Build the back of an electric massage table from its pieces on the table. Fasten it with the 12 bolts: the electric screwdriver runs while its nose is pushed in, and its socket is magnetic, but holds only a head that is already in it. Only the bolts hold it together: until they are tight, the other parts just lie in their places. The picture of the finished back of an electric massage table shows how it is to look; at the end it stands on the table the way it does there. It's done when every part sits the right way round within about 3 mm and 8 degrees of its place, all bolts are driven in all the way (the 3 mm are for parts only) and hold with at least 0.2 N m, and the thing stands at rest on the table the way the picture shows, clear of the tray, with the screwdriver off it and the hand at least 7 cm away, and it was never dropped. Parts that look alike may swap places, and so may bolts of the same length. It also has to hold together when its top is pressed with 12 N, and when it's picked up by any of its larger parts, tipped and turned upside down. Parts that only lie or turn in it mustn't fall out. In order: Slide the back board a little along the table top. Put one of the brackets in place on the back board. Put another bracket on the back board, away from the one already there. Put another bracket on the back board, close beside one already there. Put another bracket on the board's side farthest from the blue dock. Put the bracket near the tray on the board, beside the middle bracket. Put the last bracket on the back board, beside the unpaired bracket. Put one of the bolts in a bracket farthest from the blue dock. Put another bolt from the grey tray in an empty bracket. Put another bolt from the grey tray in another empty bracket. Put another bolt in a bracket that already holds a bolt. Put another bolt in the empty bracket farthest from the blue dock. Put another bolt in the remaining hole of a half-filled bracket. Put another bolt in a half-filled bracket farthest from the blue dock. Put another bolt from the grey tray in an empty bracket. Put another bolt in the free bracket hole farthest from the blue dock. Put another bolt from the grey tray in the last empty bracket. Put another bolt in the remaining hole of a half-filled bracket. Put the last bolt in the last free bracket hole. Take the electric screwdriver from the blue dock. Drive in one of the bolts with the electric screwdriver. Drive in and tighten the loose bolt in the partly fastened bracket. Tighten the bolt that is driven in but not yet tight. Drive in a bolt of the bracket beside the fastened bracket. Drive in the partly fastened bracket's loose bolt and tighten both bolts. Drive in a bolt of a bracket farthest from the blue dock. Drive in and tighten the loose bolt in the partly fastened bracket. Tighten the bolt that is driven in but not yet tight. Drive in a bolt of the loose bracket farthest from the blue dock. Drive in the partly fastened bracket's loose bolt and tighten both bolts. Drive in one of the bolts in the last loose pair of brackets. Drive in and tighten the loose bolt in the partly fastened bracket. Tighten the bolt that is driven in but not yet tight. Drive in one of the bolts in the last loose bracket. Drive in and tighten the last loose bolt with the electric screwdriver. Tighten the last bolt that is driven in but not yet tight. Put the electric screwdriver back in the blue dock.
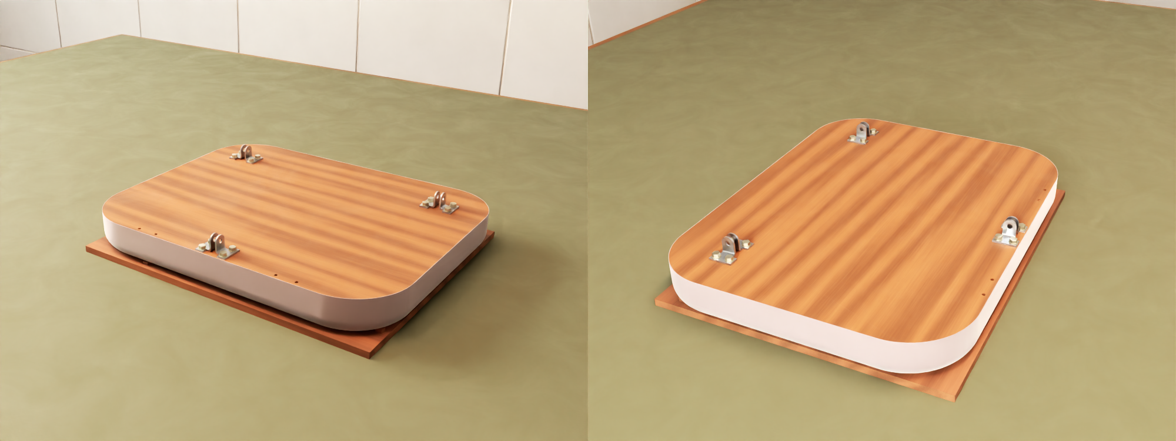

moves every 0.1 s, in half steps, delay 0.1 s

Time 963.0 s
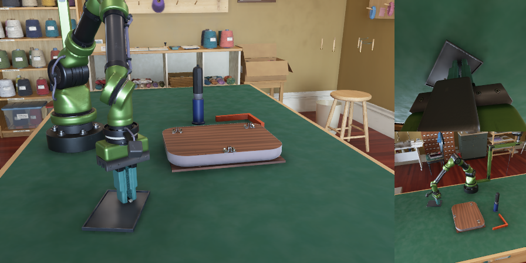C518 R462591420500600500579500561010e448481476

R500502500500500500497
hold
hold
R501502501500500500497
hold
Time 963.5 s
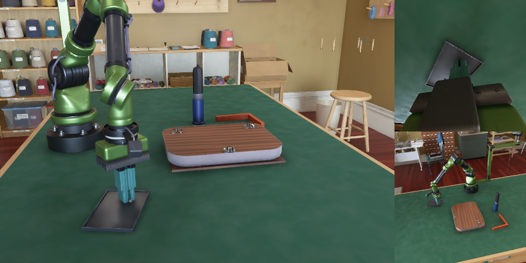C518 R461591420500600500579500561002e448481476

hold
hold
hold
R500502500500500500505
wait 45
R501494501
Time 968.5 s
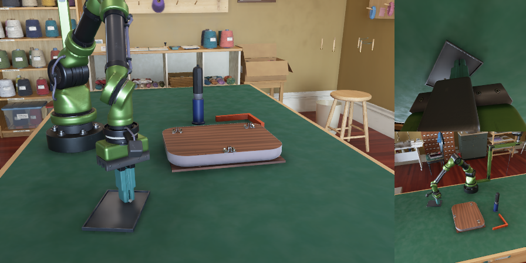C518 R462591420500600500579500561002e448481476

R501484501
R503470503500502500500
R508460510500504500500
R520452526500510500500
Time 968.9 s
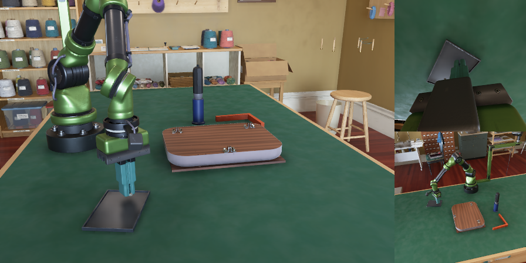C518 R462586421500600500580500560002e447479479

R533448544500514500500
R547452561500518500500
R553462572500520500500
R556472578501520501500
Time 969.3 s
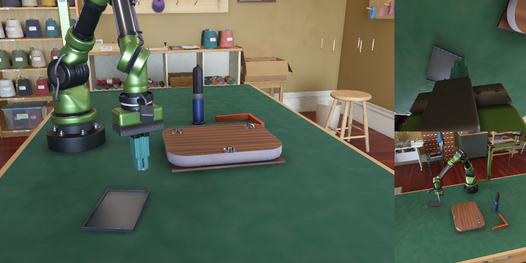C518 R472575433500600499587500549002e446473491

R559480580501518501500e510492563
R558486582500518500500e522502574
R555490585501520499500e528508579
R555498582501520499500e537522587
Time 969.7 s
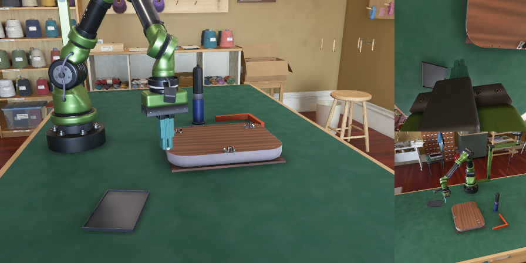C518 R484572450500600500593500536002e449473507

R557504581501518501500e550540599
R552510574500516500500e552554601
R546512566500516500500e543558593
R535516551500514500500e535556572
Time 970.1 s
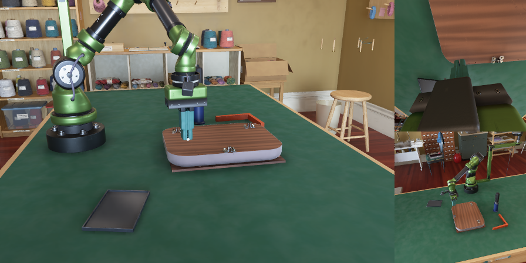C518 R495574466500600500597500523002e459483527

R527520535500510500500e530550551
R518524522501508499500e523540531
R509524514501506499500
R505522507e512522511
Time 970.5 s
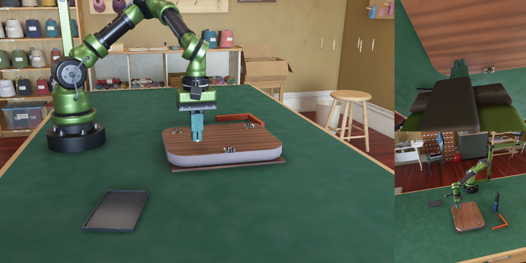C518 R499578472500600500599500517002e464491535

R503518503
R500514500e512520508
R500512500
Re507514507
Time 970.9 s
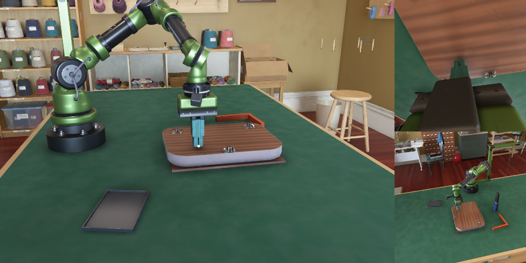C518 R499581472500600500599500517002e466495537

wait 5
R500500500500500500515
R500500500500500500512
hold
hold
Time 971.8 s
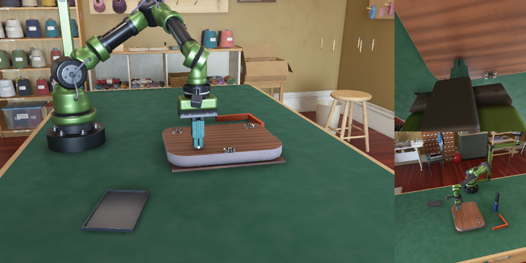C518 R499582472500600500599500517002e467496537

hold
hold
hold
hold
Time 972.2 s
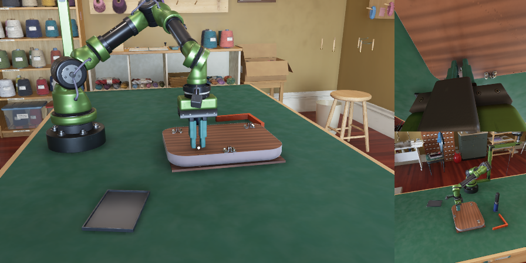C518 R499582472500600500599500517014e467496537

hold
hold
hold
hold
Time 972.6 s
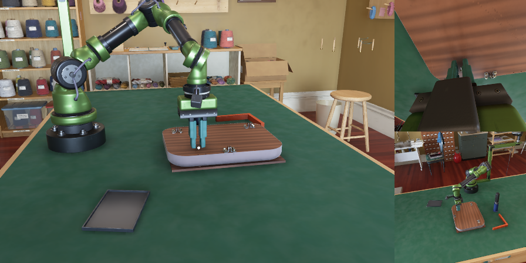C518 R499582472500600500599500517014e467496537

hold
hold
hold
hold
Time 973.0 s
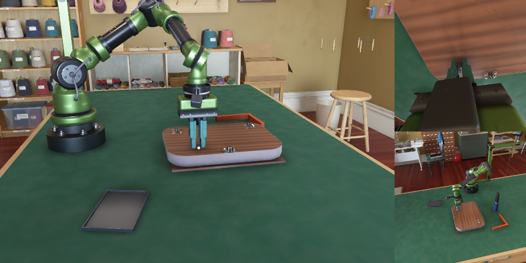C518 R499582472500600500599500517014e467496537

hold
hold
hold
hold
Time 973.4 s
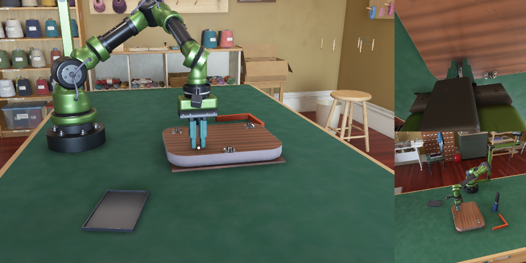C518 R499582472500600500599500517014e467496537

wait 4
R500498500504500501500
R501492499513500504500e512504481
R501488499526500504500e522510461
R500488497537500507500e529510435
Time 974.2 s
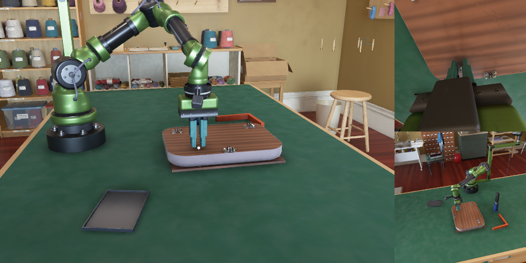C518 R499580472498599510599500517014e469497533

R500490497549500509500
R501490496559500510500
R501488496564500509500
R503490494566500511500
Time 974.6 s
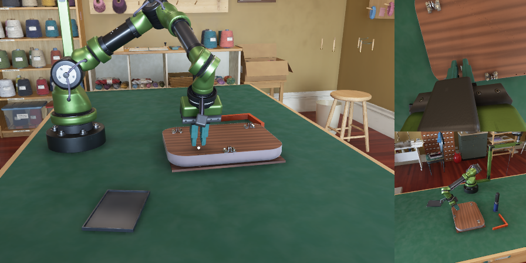C518 R500578471491587549598500517014e474498508

R501492493563500511500
R500496492557502511500
R500498492551502509500
R500502492544502508500
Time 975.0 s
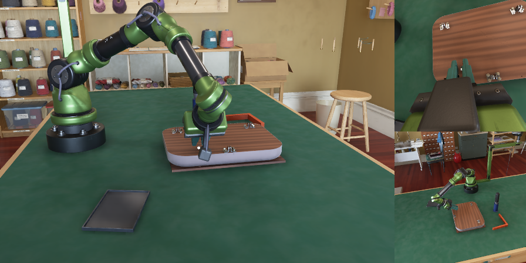C518 R500577469486558580598500517014e472506481

R500504494537502507500
R500506497530500506500
R501506499521500503500e479528449
R500506500511500502500
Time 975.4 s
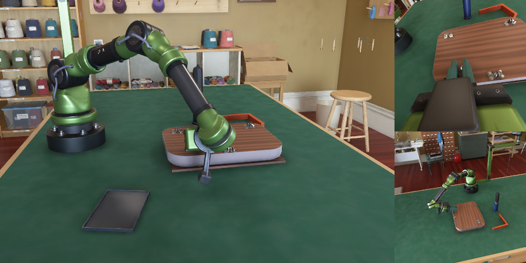C518 R500578468484538591599500517014e468514467

R500504500
hold
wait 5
R500500500500500500496
hold
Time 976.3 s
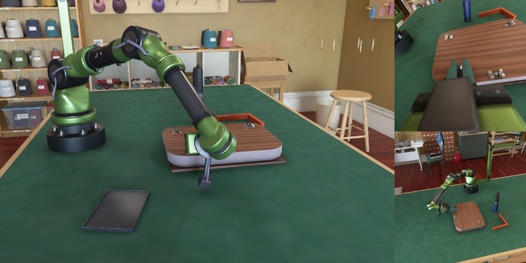C518 R500579468484536592599500517014e467515466

hold
R500500500501500499497
hold
R500500500500500500497
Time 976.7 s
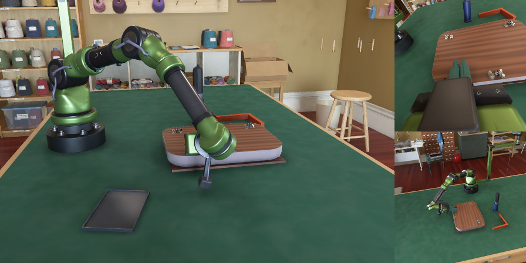C518 R500579468484536592599500517006e467515466

hold
hold
R500500500500500500505
hold
hold
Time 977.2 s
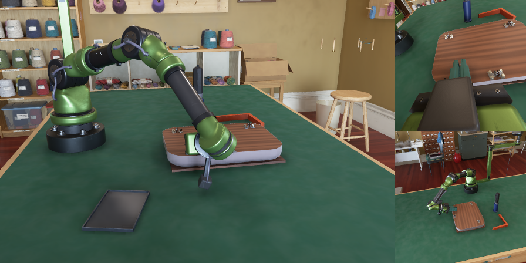C518 R500579468484536592599500517005e467515466

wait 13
R500496500
R500488500
R503478503496494499500
R506472508490482499500
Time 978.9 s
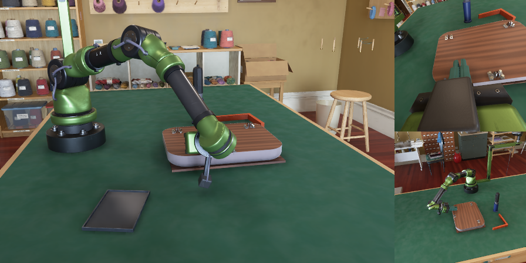C518 R500577468484536592598500518005e467513466

R512470516484468497500
R517474526478454491500
R523478534474446487500
R527480538474442484500
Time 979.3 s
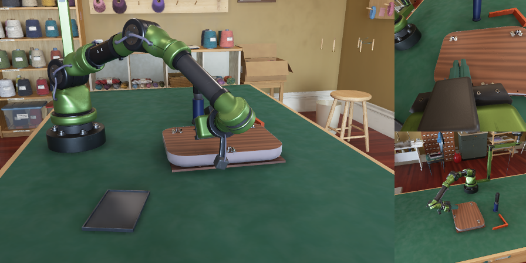C518 R503571473463549579590500543005e470509473

R530484538474440482500
R532488539476438479500
R532490542479438476500e513474563
R532490542482440473500
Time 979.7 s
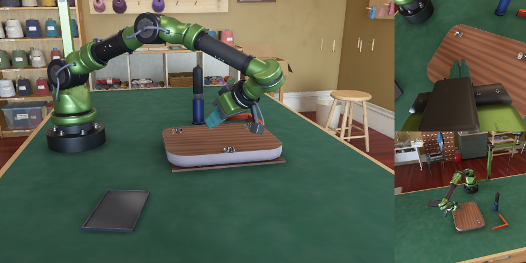C518 R509568481443568546562500578005e474505486

R535492542486440471500
R533496544490440469500
R533500544491438468500
R535502539495440466500
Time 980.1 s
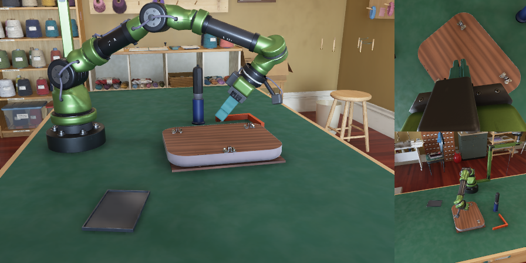C518 R516567490447584512521499598005e473497499

R536502538500440467500
R534504536503440467500
R534506536505438467500e471460509
R534508536510438468500
